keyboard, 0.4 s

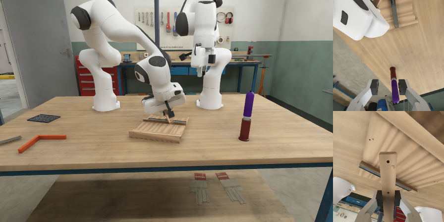R -2 324 900, 12 91 40, -94 23 -24, 18. L 157 131 876, 0 100 0, 47 0 89, 35. Camera 1186, 0 33 94, 100 0 0

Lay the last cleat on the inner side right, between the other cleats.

R> d3 f8 s4 k7 q14 l3 x18
